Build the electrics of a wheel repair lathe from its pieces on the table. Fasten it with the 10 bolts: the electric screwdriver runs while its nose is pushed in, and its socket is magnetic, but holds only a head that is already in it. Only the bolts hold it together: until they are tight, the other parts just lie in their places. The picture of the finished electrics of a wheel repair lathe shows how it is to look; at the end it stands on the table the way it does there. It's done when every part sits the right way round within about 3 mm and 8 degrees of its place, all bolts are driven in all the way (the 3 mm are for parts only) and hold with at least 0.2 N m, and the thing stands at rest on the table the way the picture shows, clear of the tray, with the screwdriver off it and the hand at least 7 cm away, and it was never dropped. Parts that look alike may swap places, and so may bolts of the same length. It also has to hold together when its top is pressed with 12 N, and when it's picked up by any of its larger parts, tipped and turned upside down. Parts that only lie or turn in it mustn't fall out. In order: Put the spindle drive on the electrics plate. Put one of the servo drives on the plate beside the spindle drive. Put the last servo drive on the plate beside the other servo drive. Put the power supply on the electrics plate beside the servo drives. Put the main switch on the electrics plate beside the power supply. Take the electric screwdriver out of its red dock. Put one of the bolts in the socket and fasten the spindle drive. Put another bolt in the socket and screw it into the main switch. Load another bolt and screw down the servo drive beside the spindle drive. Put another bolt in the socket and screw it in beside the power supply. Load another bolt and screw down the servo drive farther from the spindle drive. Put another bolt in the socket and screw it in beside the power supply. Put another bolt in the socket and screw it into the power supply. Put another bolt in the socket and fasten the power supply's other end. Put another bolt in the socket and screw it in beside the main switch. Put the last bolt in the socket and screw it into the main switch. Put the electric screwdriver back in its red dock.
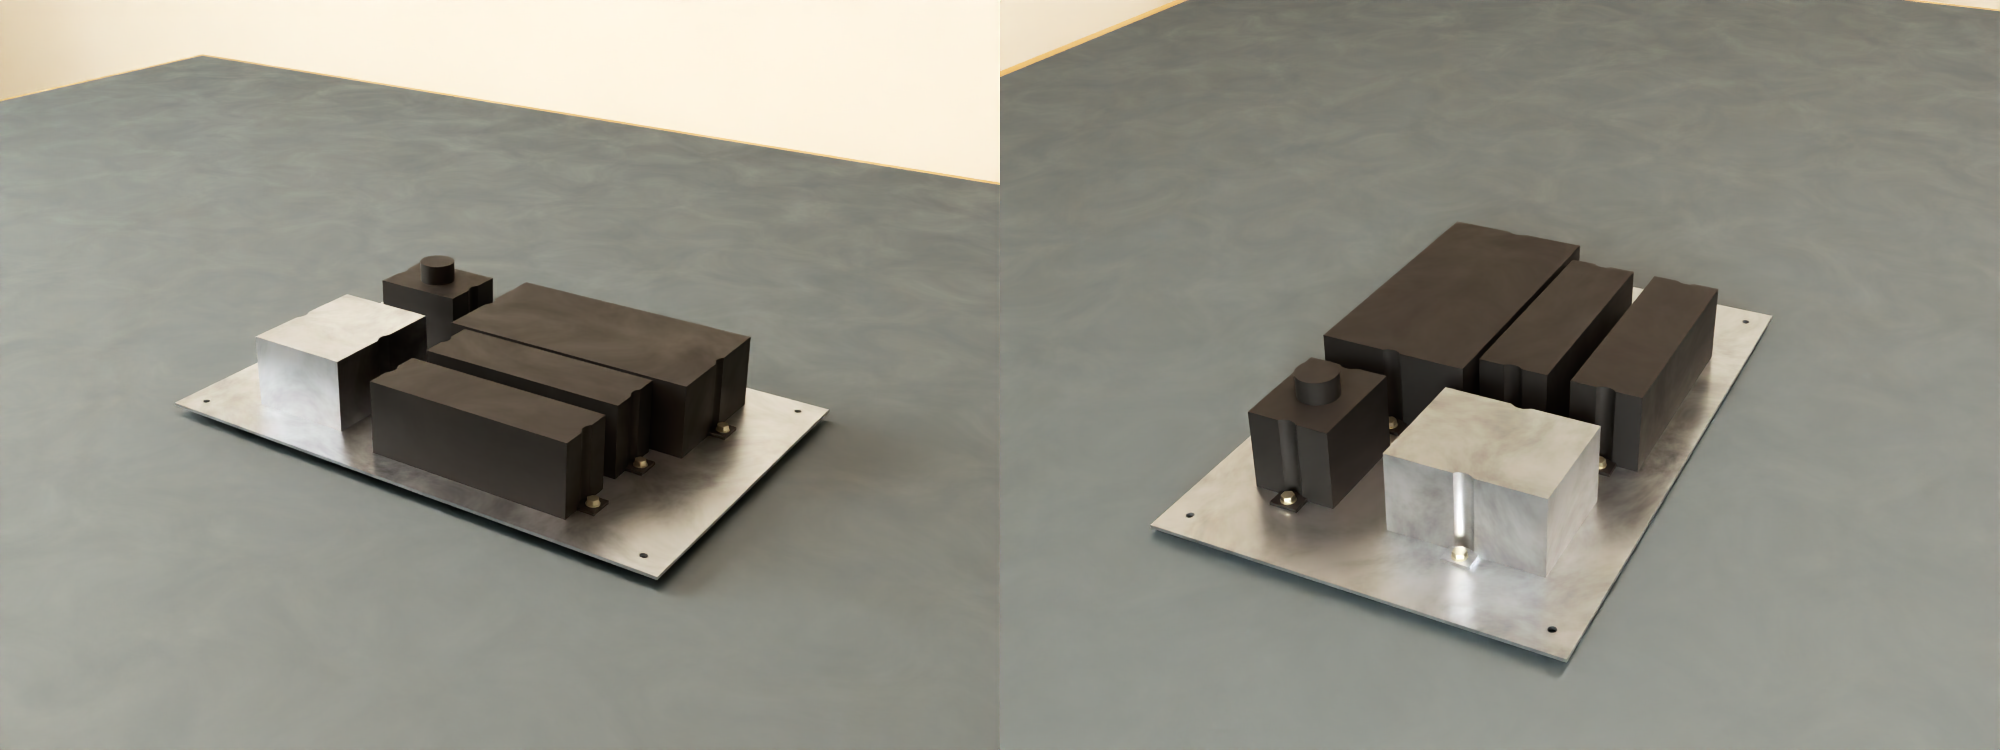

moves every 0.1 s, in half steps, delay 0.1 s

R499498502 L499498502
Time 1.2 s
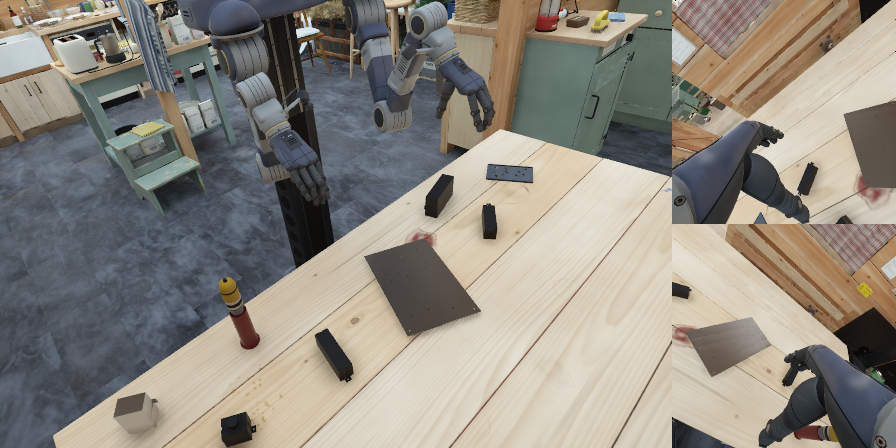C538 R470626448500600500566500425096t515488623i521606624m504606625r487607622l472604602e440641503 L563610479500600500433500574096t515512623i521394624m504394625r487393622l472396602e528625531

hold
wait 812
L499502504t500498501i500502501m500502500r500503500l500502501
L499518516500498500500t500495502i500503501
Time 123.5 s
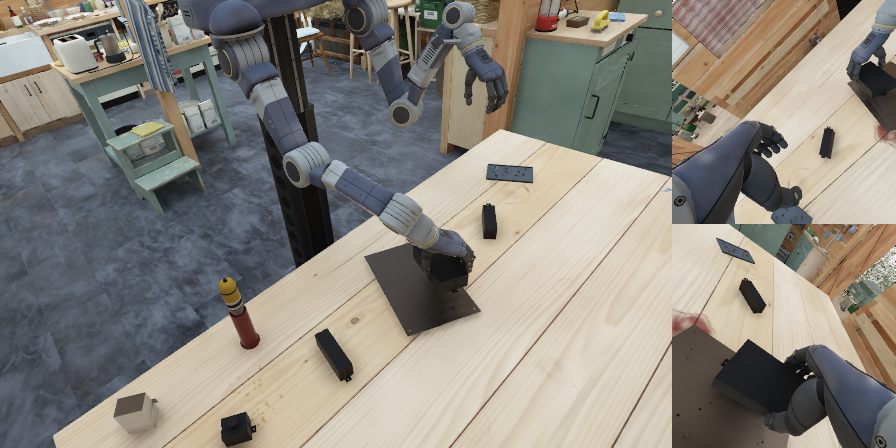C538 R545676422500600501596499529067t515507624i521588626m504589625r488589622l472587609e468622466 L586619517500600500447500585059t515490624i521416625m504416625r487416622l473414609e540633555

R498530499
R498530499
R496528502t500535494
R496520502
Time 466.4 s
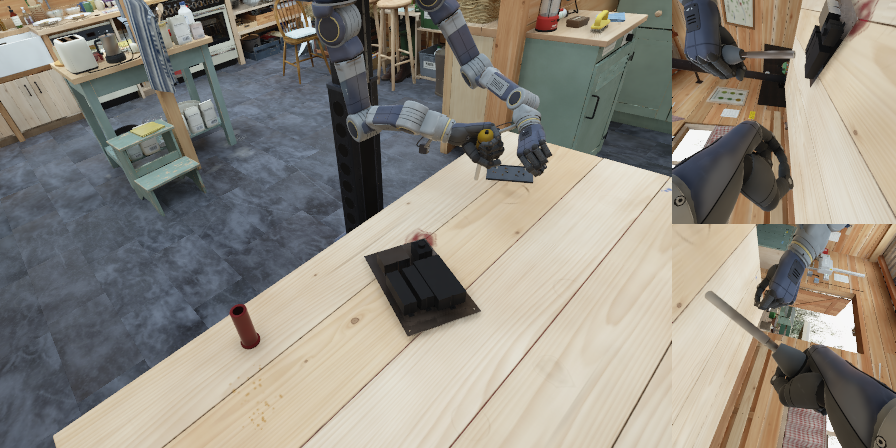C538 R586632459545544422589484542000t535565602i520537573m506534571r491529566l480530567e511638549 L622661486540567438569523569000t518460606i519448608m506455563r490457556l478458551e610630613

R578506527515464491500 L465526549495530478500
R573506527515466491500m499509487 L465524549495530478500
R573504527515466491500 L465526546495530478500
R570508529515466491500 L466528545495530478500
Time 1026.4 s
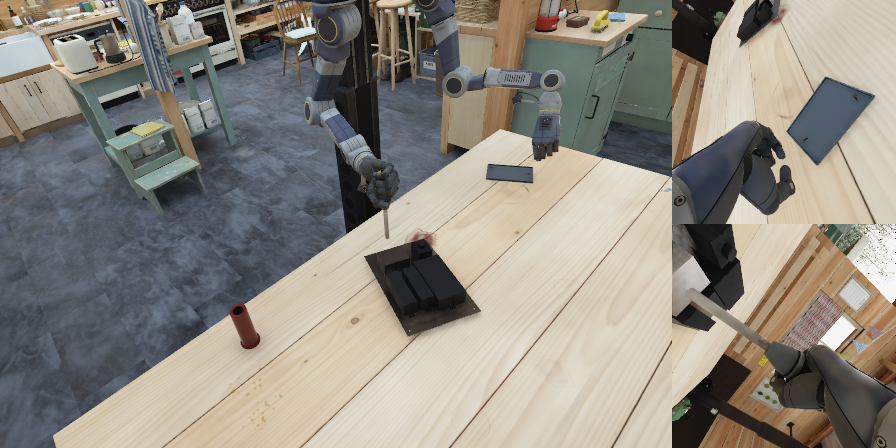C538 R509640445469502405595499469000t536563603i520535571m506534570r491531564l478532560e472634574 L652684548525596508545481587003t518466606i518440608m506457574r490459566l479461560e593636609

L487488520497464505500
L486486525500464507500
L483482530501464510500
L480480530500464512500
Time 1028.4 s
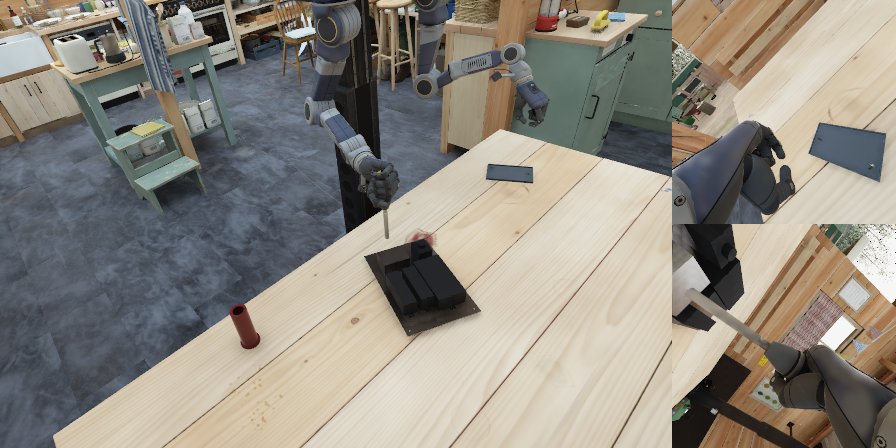C538 R509640445469502405595499469000t536563603i520535571m506534570r491531565l478532560e472634574 L644664567500600501448499585003t518466606i518440608m506457574r490459566l479461560e571640625

Rr499510486
hold
Ri502509487
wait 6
R499498502500500500500
R499494502
R501488503
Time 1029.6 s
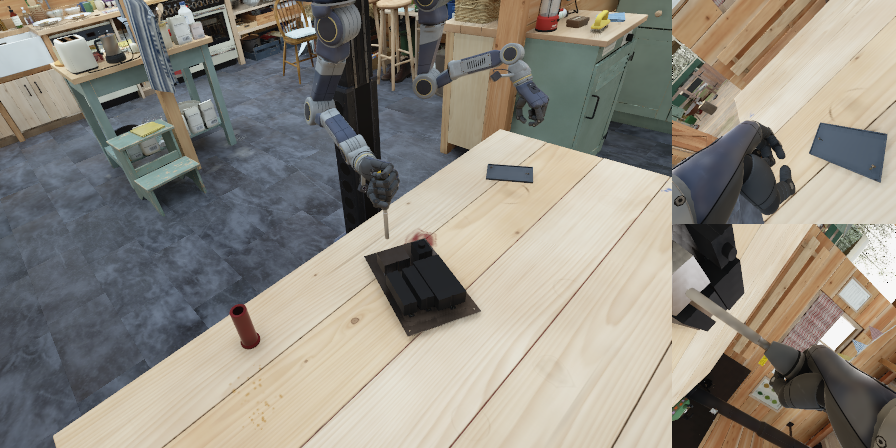C538 R509639445469501405595500469000t536563603i520535571m506534570r491531565l478532560e472634574 L644664567500600500447500585003t518466606i518440608m506457574r490459566l479461560e570640625

R501482503i501509486
R501480503
R499478502
R498478503
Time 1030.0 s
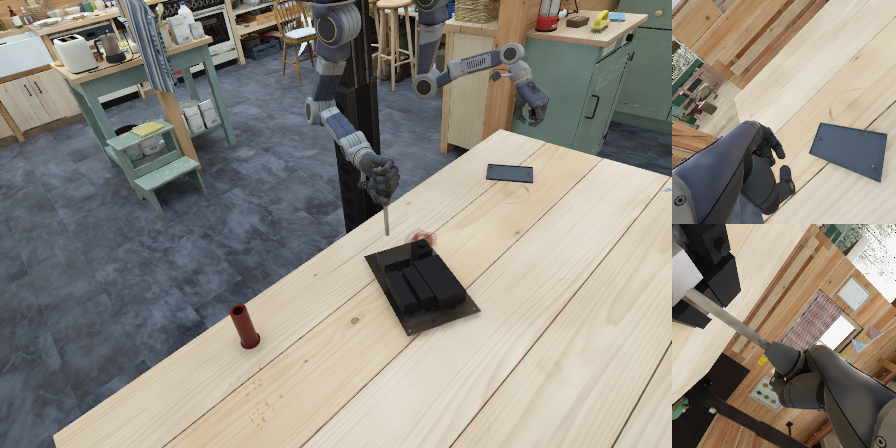C538 R509636446469502405595500469000t536563603i520535571m506534570r491531564l478532560e473635574 L644664567500600500447500585003t518466606i518440608m506457574r490459566l479461560e570640625

R498480503
R499488502
R500492500
hold
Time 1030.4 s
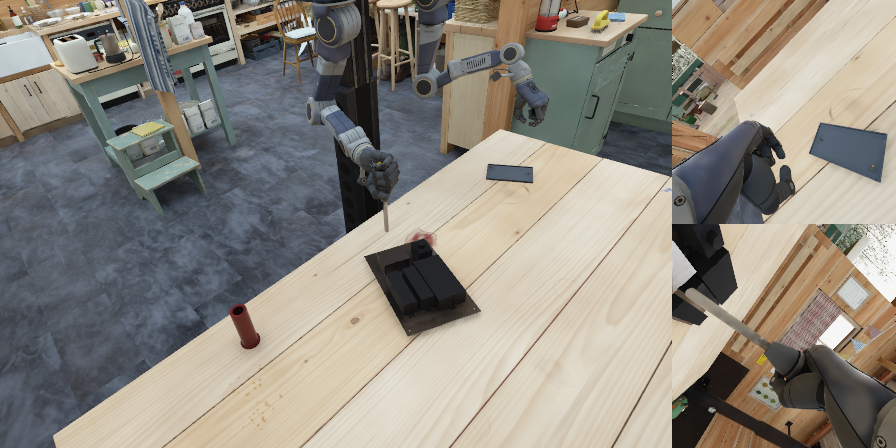C538 R509633445469502405595500469000t536563603i520535571m506534570r491531564l478532560e473635574 L644664567500600500447500585003t518466606i518440608m506457574r490459566l479461560e570640625

Rm499509489
hold
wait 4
B497499500
Rr499509486 B488494500
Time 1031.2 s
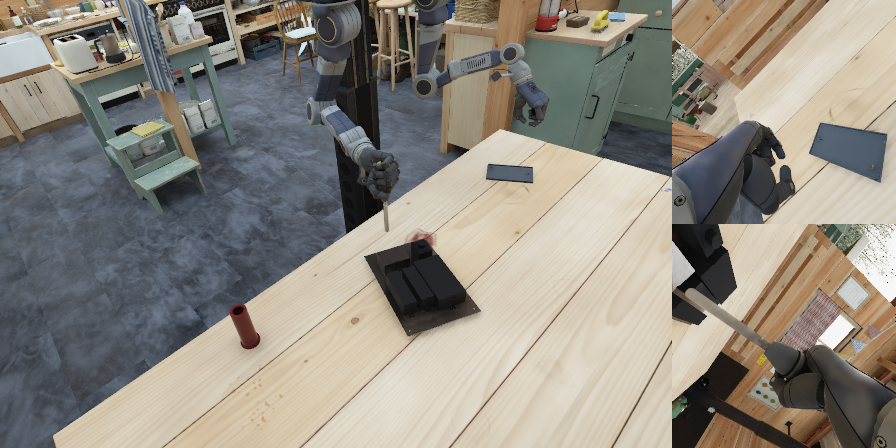C538 R509633445469501405595500469000t536563603i520535571m505534570r491531564l478532560e473635574 L644665567500600500447500585003t518466606i518440608m506457574r490459566l479461560e570640625

Rm500510490 B475488500
B468485500
R484496506 B472487500
B485493500
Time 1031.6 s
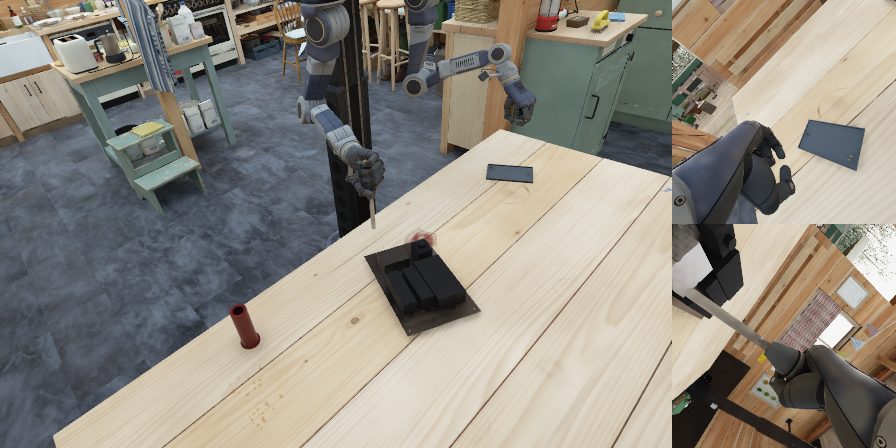C538 R495633451469501405595499469000t536563603i520535571m505534570r491531564l478532560e461634580 L631664573501600500447501585003t518466606i518440608m506457574r490459566l479461560e558640631

Rl501509491 L509506494
hold
hold
hold
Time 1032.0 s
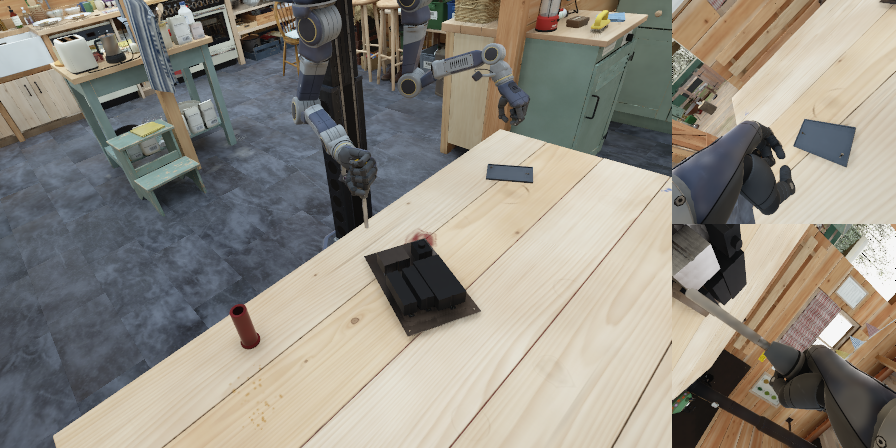C538 R498634450469502405595500469000t536563603i520535571m505534570r491531564l478532560e460635580 L633665572500600500447500585003t518466606i518440608m506457574r490459566l479461560e558640631

R488494507501500498500
Ri501509487
hold
hold
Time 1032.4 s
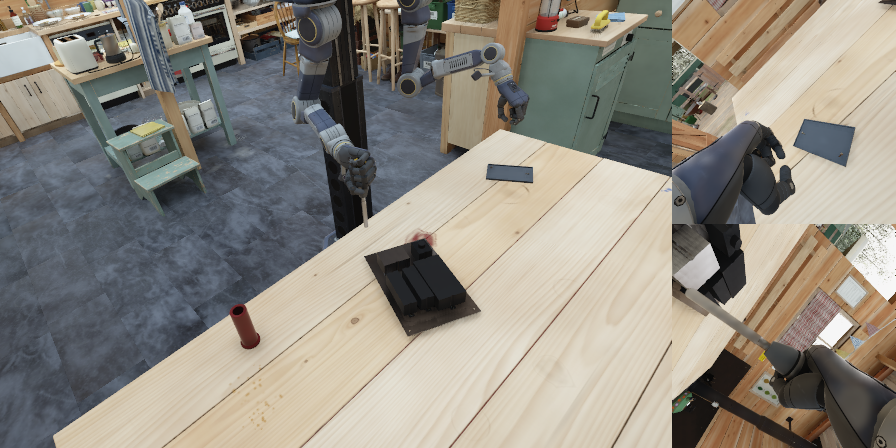C538 R495633451469502405595499469000t536563603i520535571m505534570r491531564l478532560e460635580 L631664573501600500447500585003t518466606i518440608m506457574r490459566l479461560e557640631

Rr499510487
hold
Rm500510489
hold
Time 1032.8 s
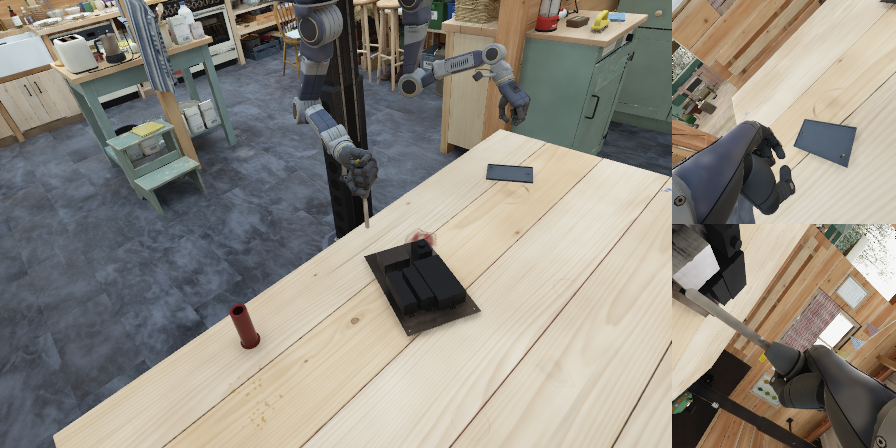C538 R496633451469502405595500469000t536563603i520535571m505534570r491531565l478532560e460635580 L631664573500600500447500585003t518466606i518440608m506457574r490459566l479461560e557640631

hold
L501502498500504500500
L504508491500514500500
L508514484500522500500
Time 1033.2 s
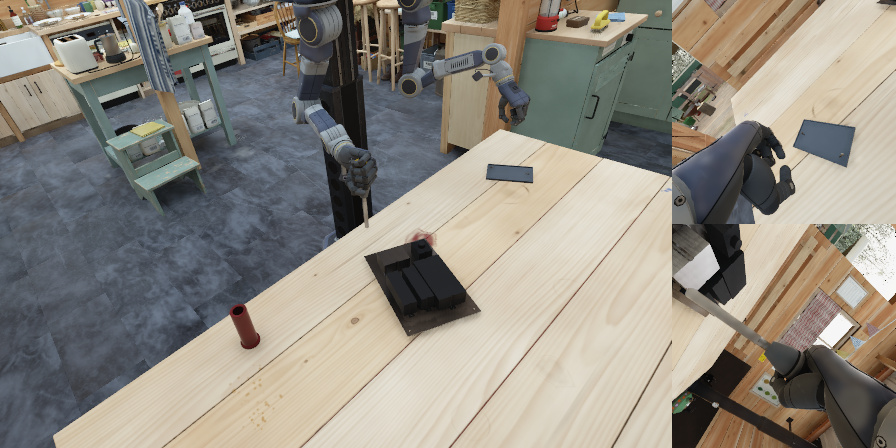C538 R496633451469502405595500469000t536563603i520535571m505534570r491531565l478532560e460635580 L632665571500600500451500587003t518466606i518440608m506457574r490459566l479461560e558640630

L511518476500528500500
L510520473500534500500
L511520472498534499500
L511520472498534499500
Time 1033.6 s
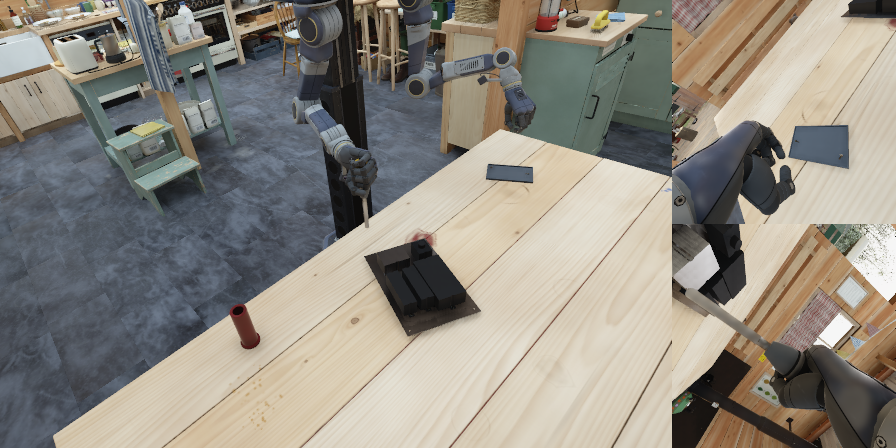C538 R496633451469502405595500469000t536563603i520535571m505534570r491531565l478532560e460635580 L634670565501600500473500596003t518466606i518440608m506457574r490459566l479461560e565640625

L512518474500534500500
L512518474500534500500
L510520473499534502500
L510520473499534502500
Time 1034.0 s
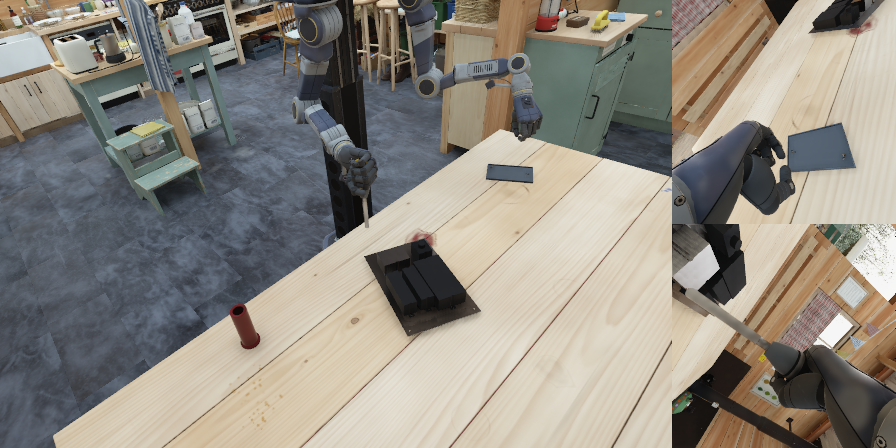C538 R496633451469502405595500469000t536563603i520535571m505534570r491531565l478532560e460635580 L637674559500600500500500600003t518466606i518440608m506457574r490459566l479461560e574638619

L509520475498534499500
Ri502509487 L509520475498534499500
L510522473500534500500
L510522473500534500500
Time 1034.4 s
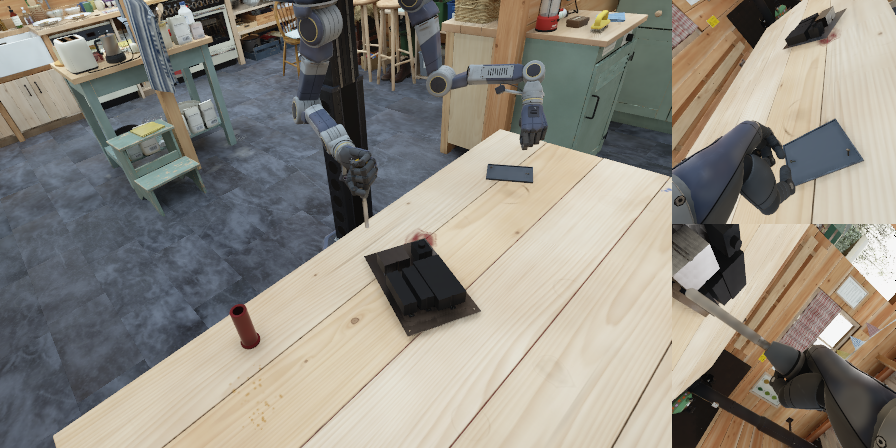C538 R496633451469502405595500469000t536563603i520535571m505534570r491531565l478532560e460635580 L639679553500600500526500597003t518466606i518440608m506457574r490459566l479461560e583635613

Rl502509492 L509520472498534499500
Rr500510486 L508518474498532499500
L509516479500528500500
L507512486500522500500
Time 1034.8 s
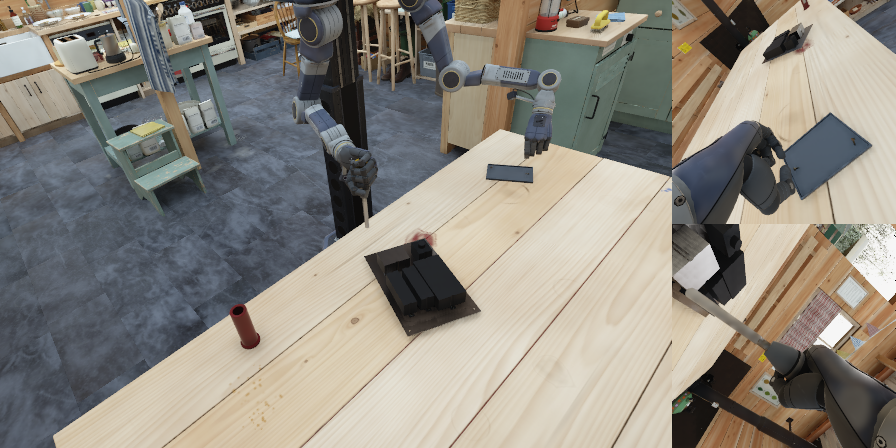C538 R496633451469502405595500469000t536563603i520535571m505534570r491531565l478532560e460635580 L641683547500600500546500589003t518466606i518440608m506457574r490459566l479461560e591631608

Rm500510490 L505508489498514499500
L503506492498510499500
L501504496500508500500
L499502497500506500500
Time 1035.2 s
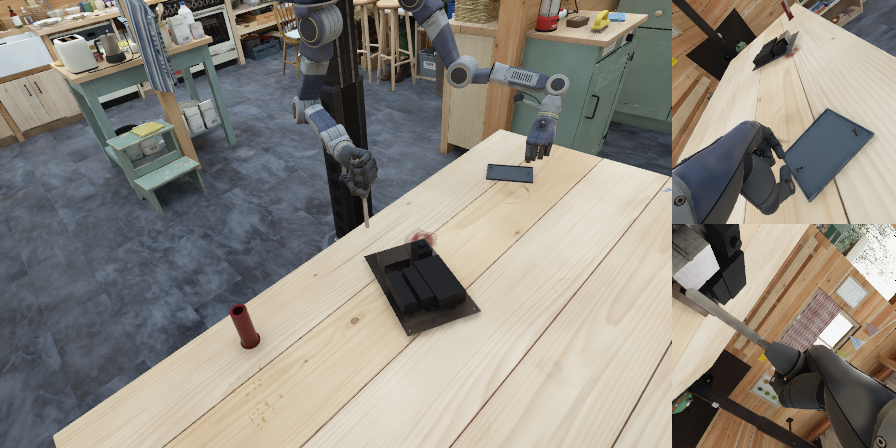C538 R496633451469502405595500469000t536563603i520535571m506534570r491531565l478532560e460635580 L642686545500600500556501583003t518466606i518440608m506457574r490459566l479461560e597626604

Ri501509486l501509492
L500498500
hold
Rr499509486
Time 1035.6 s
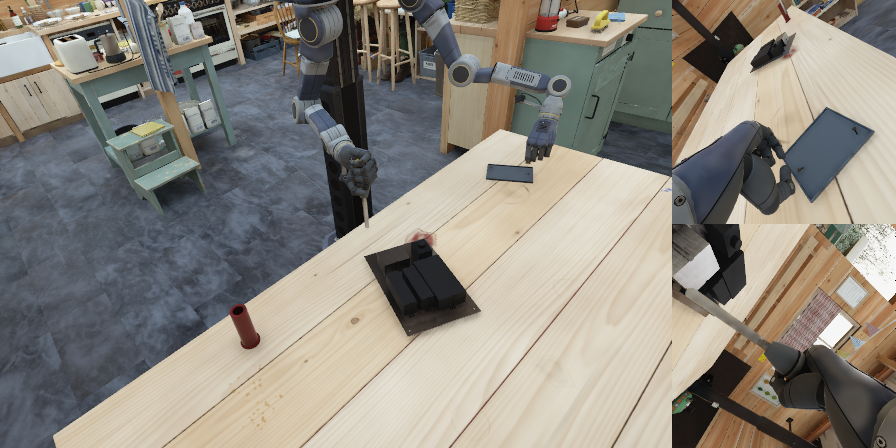C538 R496633451469502405595500469000t536563603i520535571m506534570r491531565l478532560e460635580 L643686544500600499557501582003t518466606i518440608m506457574r490459566l479461560e598625604

L499500502
hold
L499498502
hold
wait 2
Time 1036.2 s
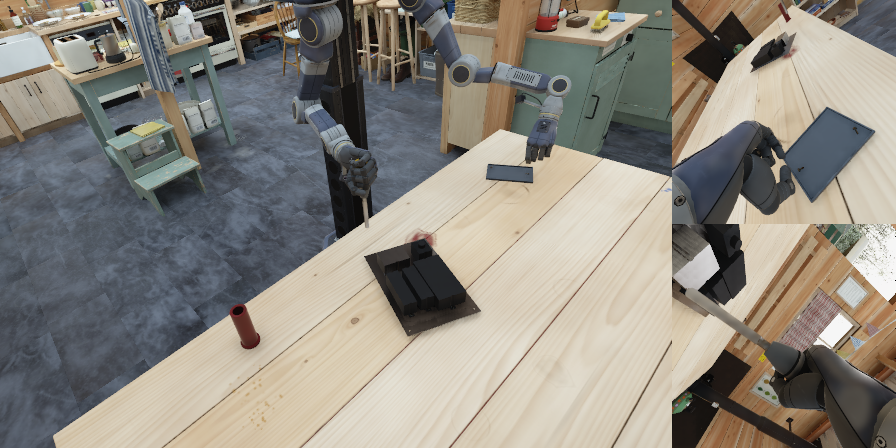C538 R496633451469502405595500469000t536563603i520535571m506534570r491531565l478532560e460635580 L643686544500600499557501582003t518466606i518440608m506457574r490459566l479461560e598625604

hold
hold
hold
hold
hold
Rm500509489
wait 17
Rm499510490l501508491
hold
hold
hold
hold
Rm500510490
hold
Rl501509492
hold
hold
hold
hold
hold
hold
hold
hold
hold
L499506502
Rl502509491 L498518503
L496528502
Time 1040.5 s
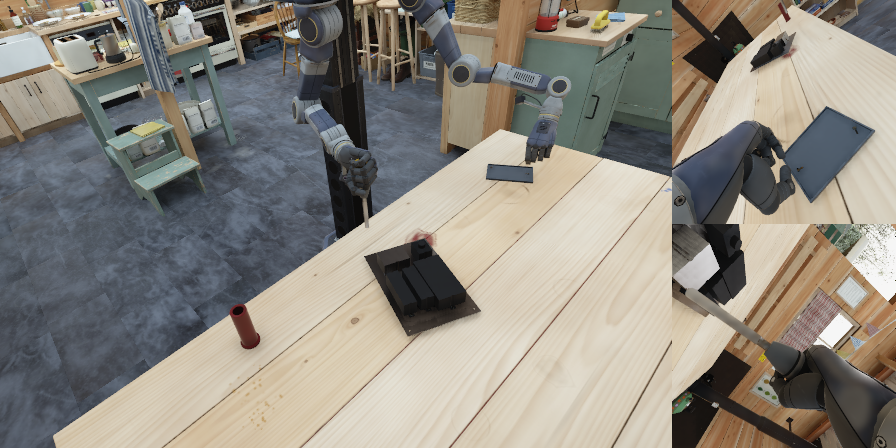C538 R496633451469502405595500469000t536563603i520535571m505534570r491531564l478532560e460635580 L642688544500600500557501582003t518466606i518440608m506457574r490459566l479461560e598625604

L496536502
L496540502
L498540503
Ri501509487 L499532502
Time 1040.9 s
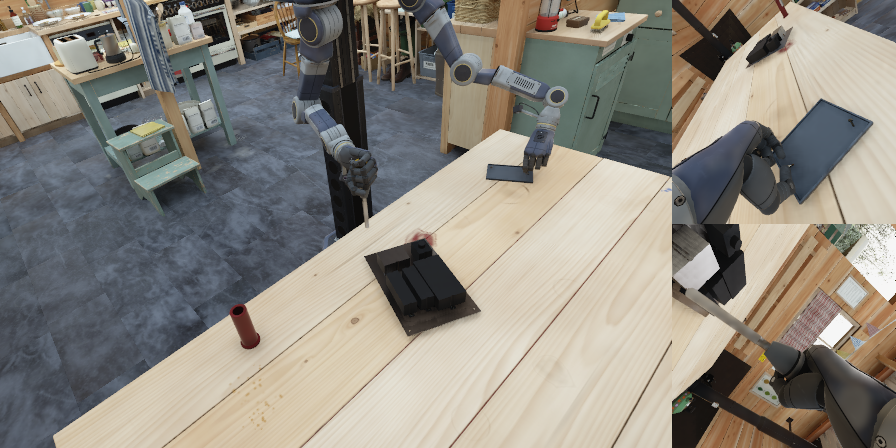C538 R496633451469502405595500469000t536563603i520535571m505534570r491531564l478532560e460635580 L642697544499600500557501582003t518466606i518440608m506457574r490459566l479461560e600624603

L499518502
Rl501509492 L499510502
L501506503
hold
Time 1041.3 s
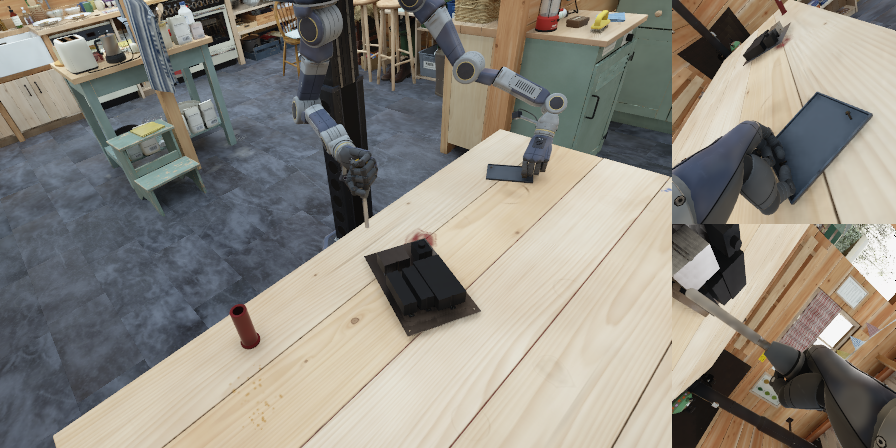C538 R496633451469502405595500469000t536563603i520535571m505534570r491531565l478532560e460635580 L642700544500600499557501582003t518466606i519440607m506457574r490459566l479461560e601622602

L498502503
hold
Rm500510489 Li499500501
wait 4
Lt500496500i500504501
hold
Lt500496500i501505500
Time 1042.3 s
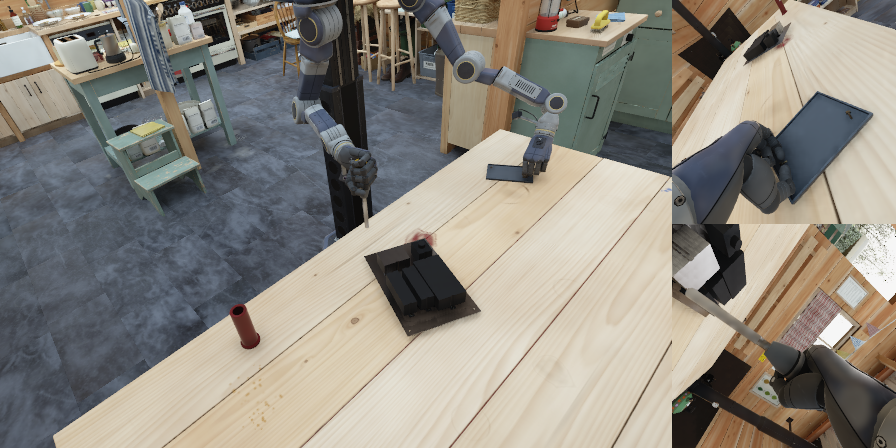C538 R496633451469502405595500469000t536563603i520535571m505534570r491531564l478532560e460635580 L642700544500600499557501582000t518463606i518443608m506457574r490459566l479461560e601622602

L499500504i501505500
Li501505500
L498500503t500499500i500504500
Lt500500499i500502499
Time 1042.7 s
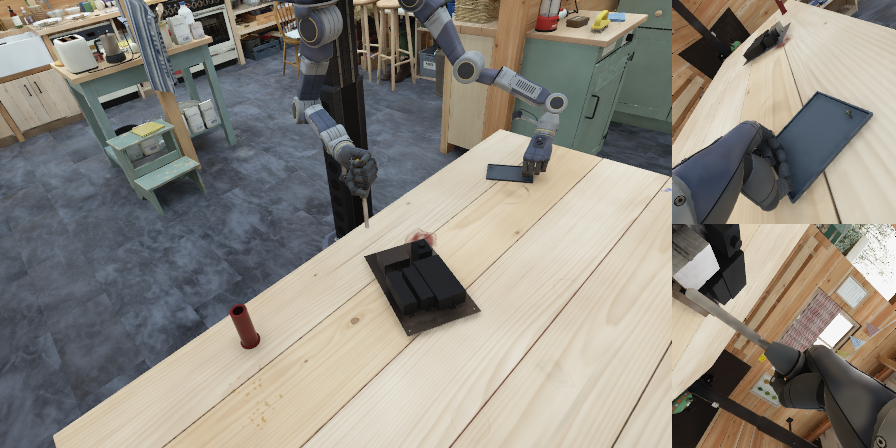C538 R496633451469502405595500469000t536563603i520535571m505534570r491531564l478532560e460635580 L642700544500600499557501582000t518461606i519448608m506457574r490459566l479461560e601622602

Lt500498498i500503498m500500497r500500497l500500498
hold
Lm500500497r500500497l501500497
Lm500500497r500500497
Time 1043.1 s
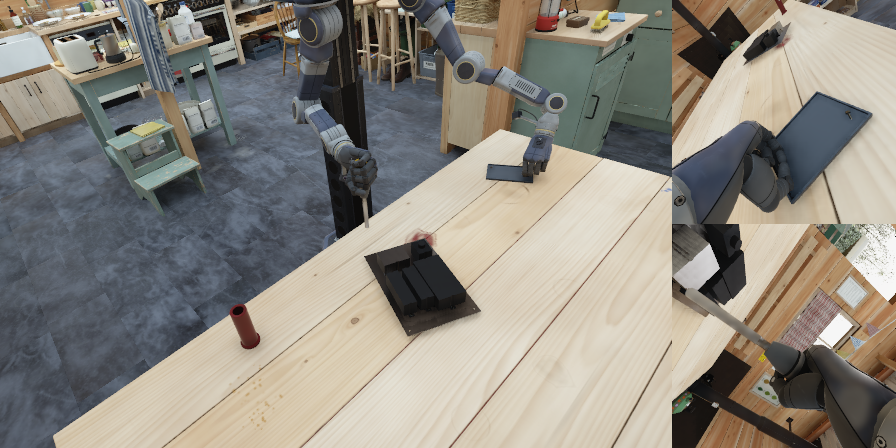C538 R496633451469502405595500469000t536563603i520535571m505534570r491531564l478532560e460635580 L642700544500600499557501582000t518461605i519448607m506457571r490459563l479461558e601622602

Lm500500497l501500498
Lm500500497r500500497l500500498
Lm500500497l500500498
Lr500499498l500499498
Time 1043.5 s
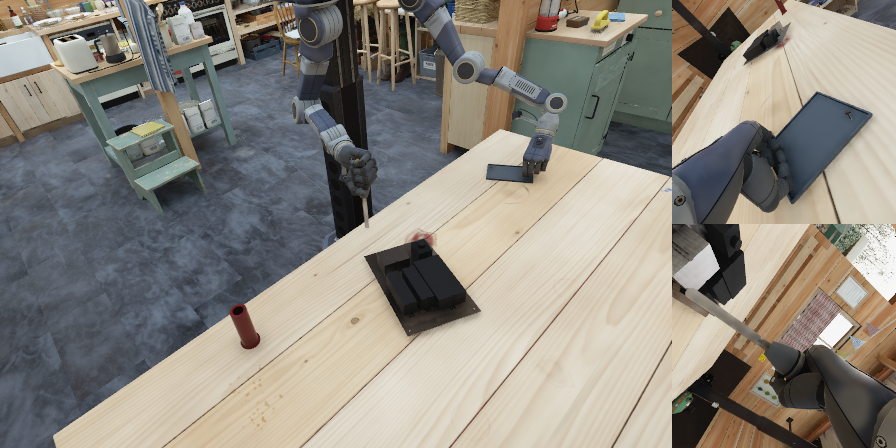C538 R496633451469502405595500469000t536563603i520535571m505534570r491531564l478532560e460635580 L642700544500600499557501582000t518461605i519448607m506456567r490460560l479461555e601622602

Rm500510490 Lt501493497i502507496l500499499
Lt501491496i502509495
hold
Lt502490494i499509494
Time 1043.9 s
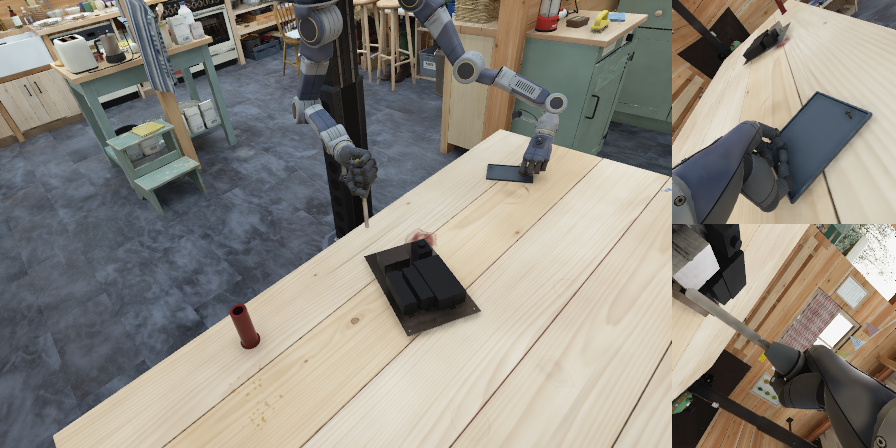C538 R496633451469502405595500469000t536563603i520535571m506534570r491531565l478532560e460635580 L642700545500600499557501582000t517461606i520449607m506456566r490459559l479460554e601622602

Lt503489494i502510493m500499500
hold
Li502511493
hold
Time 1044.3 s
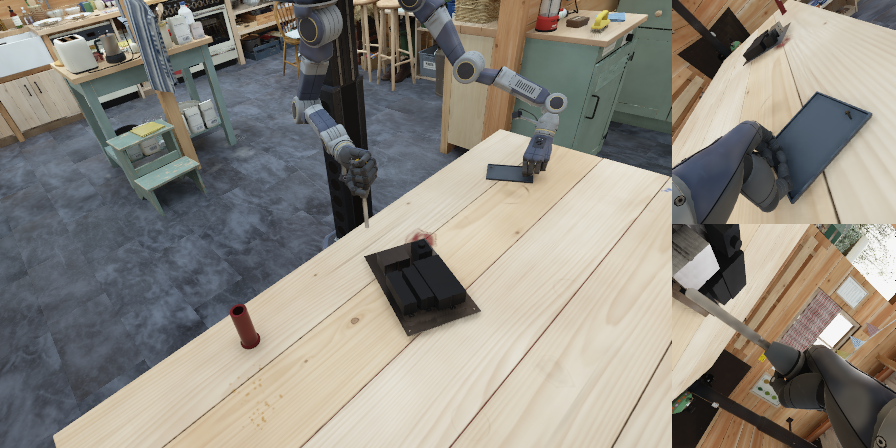C538 R496633451469502405595500469000t536563603i520535571m506534570r491531565l478532560e460635580 L642700545500600499557501582000t517461606i519449607m506456566r490459559l479460554e601622602

hold
hold
Lt502488493l500499499
Li502512492m500500499r499499499
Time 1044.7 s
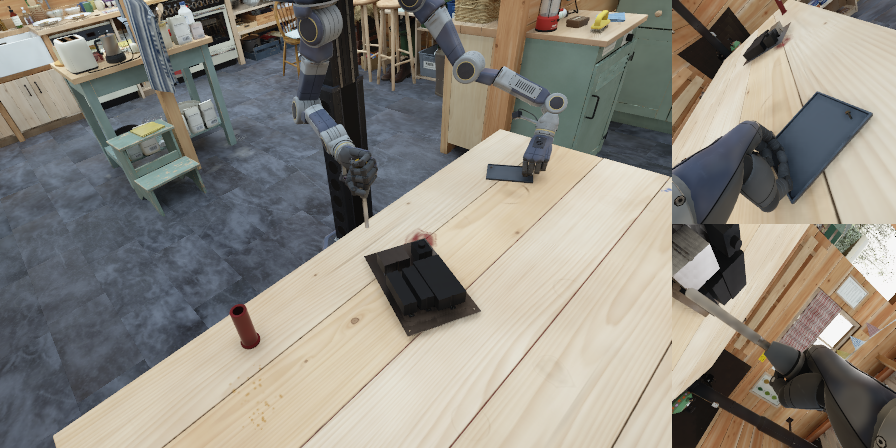C538 R496633451469502405595500469000t536563603i520535571m506534570r491531565l478532560e460635580 L642700544500600499557501582000t517461606i519449608m506456566r490459559l479459553e601622602

Lt503487493
Lt503486492i503513491
Lt501491496i501508495
Lt500499499i500502499
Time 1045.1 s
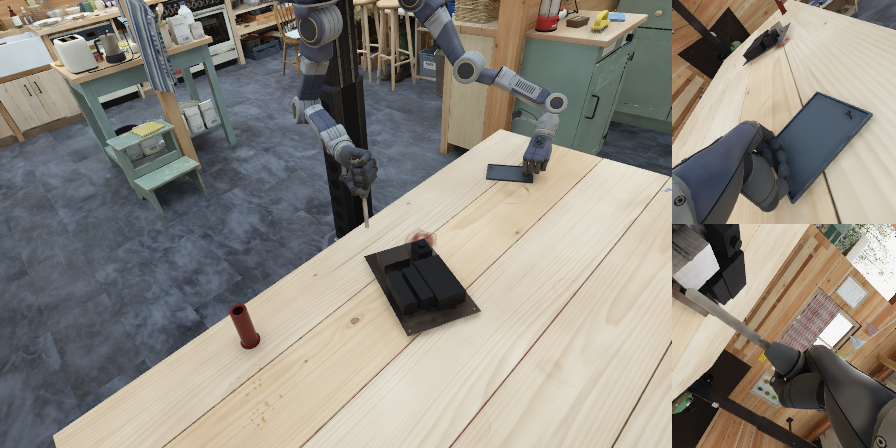C538 R496633451469502405595500469000t536563603i520535571m506534570r491531565l478532560e460635580 L642700545500600499557501582000t517461606i520449608m506456565r490458558l479459553e601622602

Lt500501500i500499500m500500501
Lt500503500i500497500
Lt500504500i500496500
Lt500506501i499491501m500500501r500501501l500501501
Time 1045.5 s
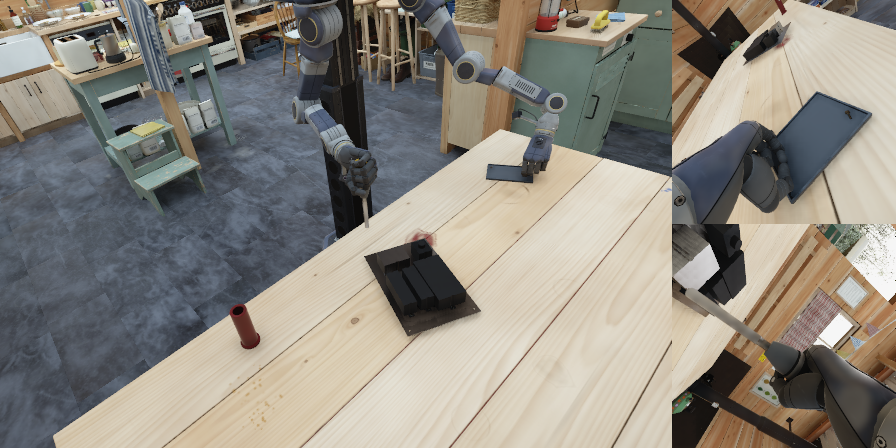C538 R496633451469502405595500469000t536563603i520535571m506534570r491531565l478532560e460635580 L642700545500600499557501582000t517463606i520448607m506456566r490458558l479459553e601622602

Ri502509486 L499498502t500504500i498491501m500501504r501502503l501502503
Li498492501m500500506r500502504l500501502
Li498495500m500500506r500502503l500500502
Lt501499500m500501503r500500502l500500502
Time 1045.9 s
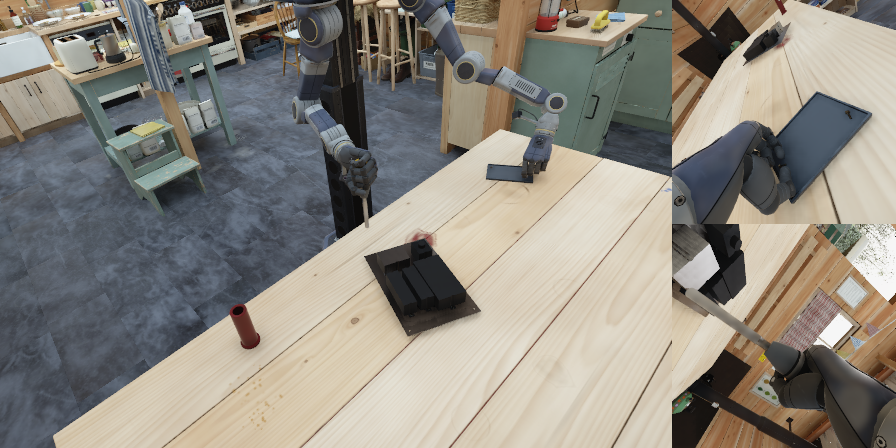C538 R496633451469502405595500469000t536563603i520535571m506534570r491531565l478532560e460635580 L642700545500600499557501582005t517467606i518438607m506456572r490460562l478460555e601622602

Li499499501m500500502r500500502
Rr499510487 Lr500500502l500500502
Li499501501m500500501r500500502l500500502
Lm500500501r500500502
Li500501500r500499502l501501502
Rm500509489 Li500502500
Ll500500501
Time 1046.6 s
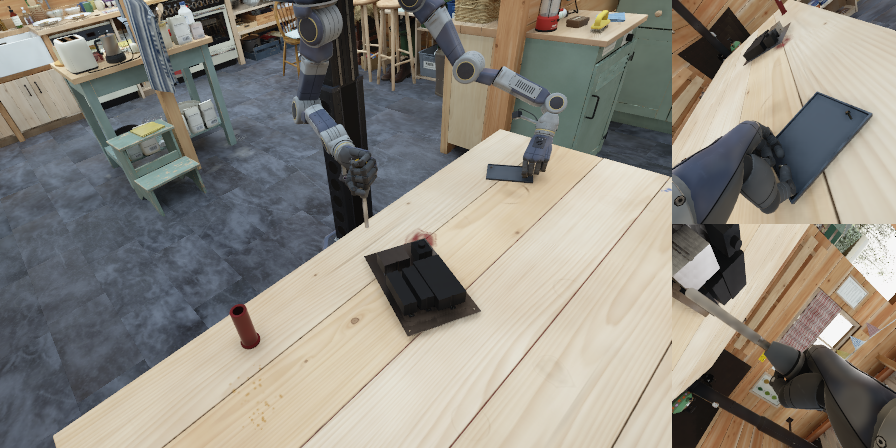C538 R496633451469502405595500469000t536563603i520535571m506534570r491531565l478532560e460635580 L642700544500600499557501582004t518466606i518438608m506457574r490460566l479461559e601622602

L499486502
L498466503i500502501
Ri501509487 L496454502i500501500
L494454501
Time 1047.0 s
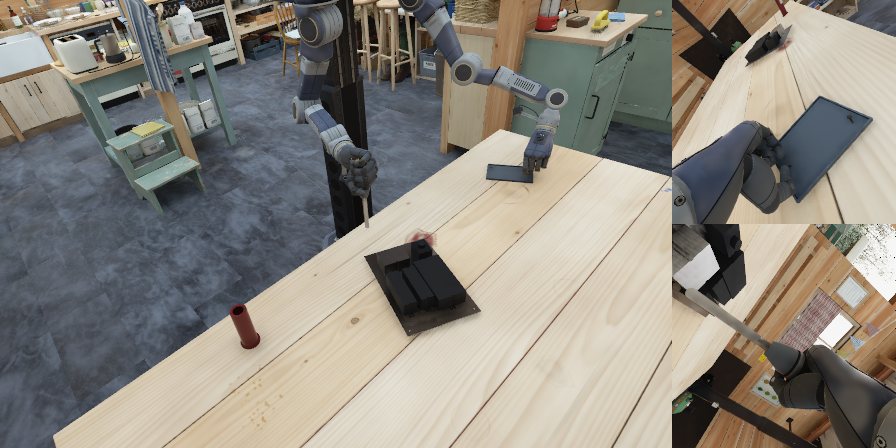C538 R496633451469502405595500469000t536563603i520535571m506534570r491531565l478532560e460635580 L642694545500600499557501582003t518466606i518440609m506457574r490460566l479461560e598625604

L496460502
L498472503
L501482503
L502488501
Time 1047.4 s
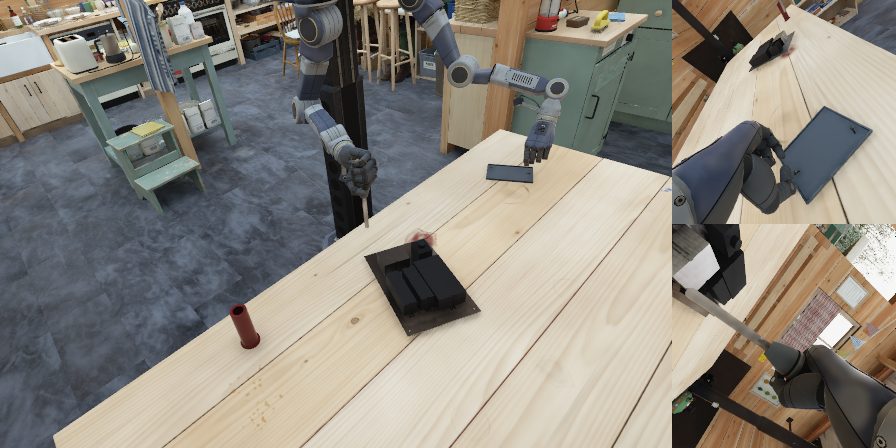C538 R496633451469502405595500469000t536563603i520535571m506534570r491531565l478532560e460635580 L642688545500600499557501582003t518466606i518440608m506457574r490460566l479461560e597626605

L502490501
L499492502
Rr499509486
hold
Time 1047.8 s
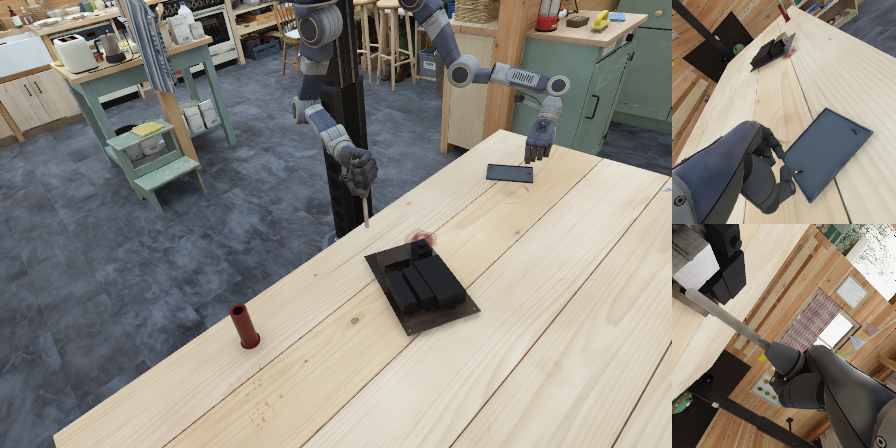C538 R496633451469502405595500469000t536563603i520535571m506534570r491531565l478532560e460635580 L642686545500600499557501582003t518466606i518440608m506457574r490460566l479461560e597626604

hold
hold
hold
Rm499510490
hold
hold
hold
hold
hold
hold
Rm500510490
hold
hold
hold
hold
hold
Rr500510486
hold
hold
hold
hold
Rm500509489
hold
hold
hold
hold
hold
hold
hold
Rr499509486
hold
hold
hold
Ri501509486
Rm500510490
hold
hold
hold
hold
hold
hold
hold
hold
hold
hold
Rl501509491
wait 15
L499498502500502500500
Ri502509487 L501498503501506498500
L502498504501510498500
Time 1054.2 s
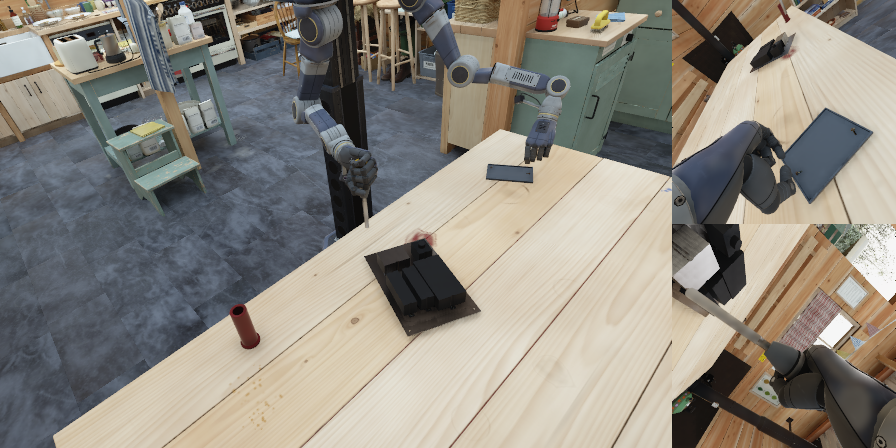C538 R496633451469502405595500469000t536563603i520535571m506534570r491531565l478532560e460635580 L642686545500600500558500581003t518466606i518440608m506457574r490460566l479461560e597625604

L502498504500512500500
L502498504500512500500
L501498503498510499500
L501498503498506499500
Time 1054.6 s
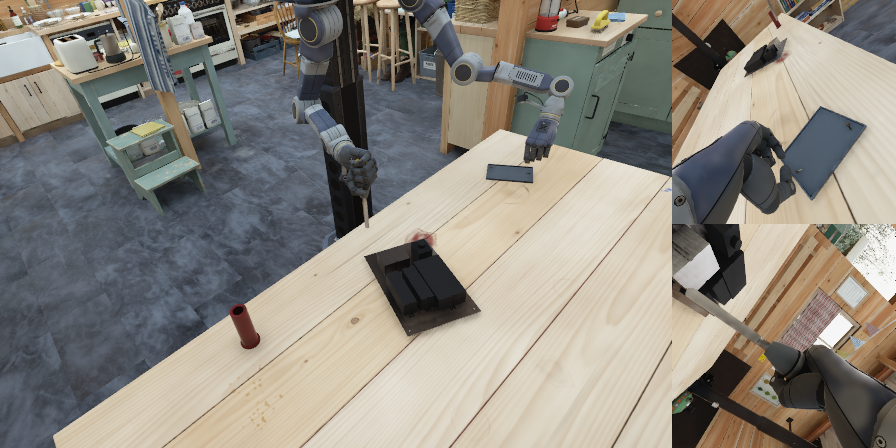C538 R496633451469502405595500469000t536563603i520535571m506534570r491531565l478532560e460635580 L643686545500600500565500576003t518466606i518440608m506457574r490460566l479461560e600623603

Rl502509492 L499498502500504500500
hold
L499498502500502500500
hold
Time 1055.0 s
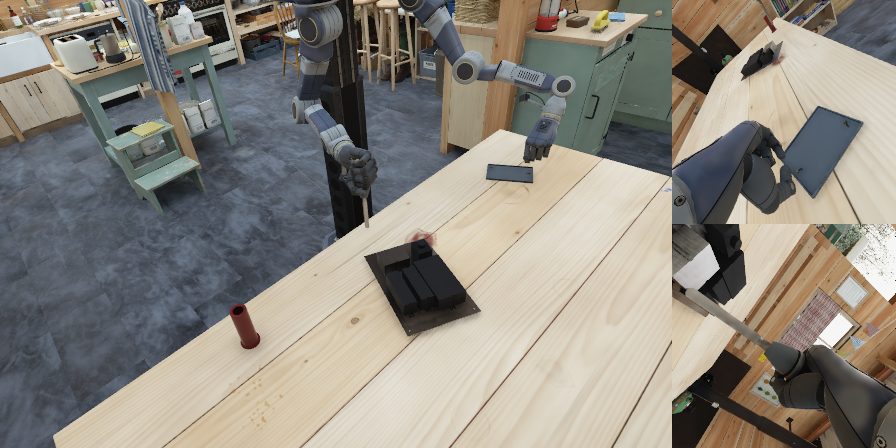C538 R496633451469502405595500469000t536563603i520535571m506534570r491531565l478532560e460635580 L643686545500600500567500574003t518466606i518440608m506457574r490460566l479461560e601622603

hold
Ri501509486m500509489
hold
hold
hold
hold
Rl501509492
hold
hold
hold
hold
Rm499510490
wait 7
Rm500510489
hold
hold
hold
Rr500509485
Ri501509487
hold
hold
hold
hold
hold
Rm500510490
Rr499509486
hold
hold
hold
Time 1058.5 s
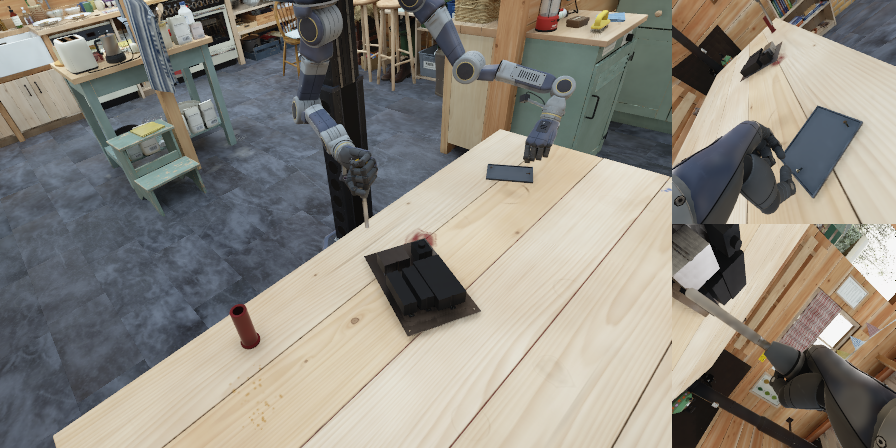C538 R496633451469502405595500469000t536563603i520535571m505534570r491531564l478532560e460635580 L643686545500600500567500574003t518466606i518440608m506457574r490460566l479461560e601622603

hold
hold
Rl501508491
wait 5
Rl501509492
hold
hold
hold
hold
L499506502
L499518502
L499528502
L499536502
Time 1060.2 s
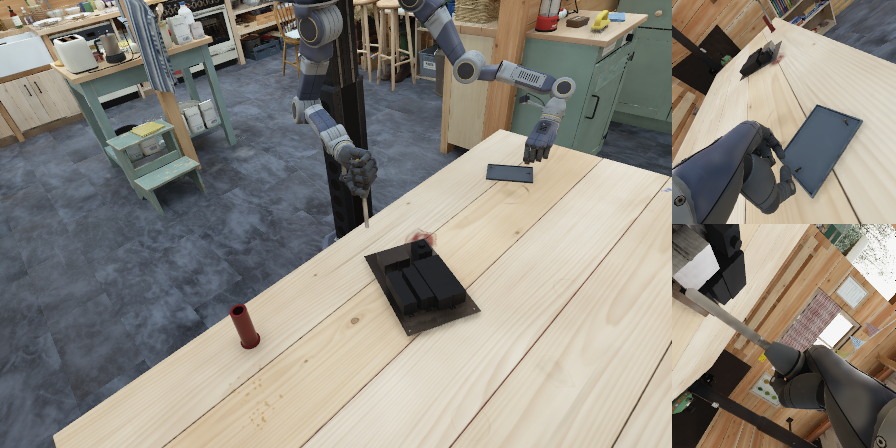C538 R496633451469502405595500469000t536563603i520535571m505534570r491531564l478532560e460635580 L643689545500600500567500574003t518466606i518440608m506457574r490460566l479461560e602621602

L499538502
L501538503
Rm500509489 L501532503
Rl502509491 L499520502
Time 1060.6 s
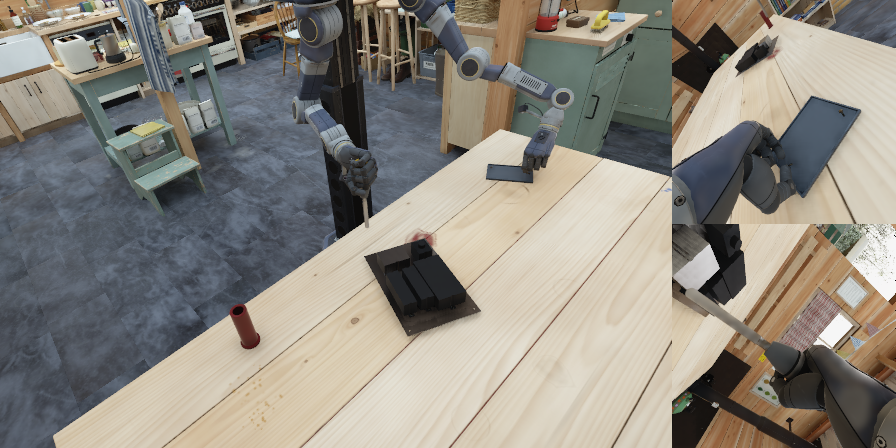C538 R496633451469502405595500469000t536563603i520535571m505534570r491531564l478532560e460635580 L643698545500600500567500574003t518466606i518440608m506457574r490460566l479461560e605618600

L499510502
L499506502
hold
L498502503
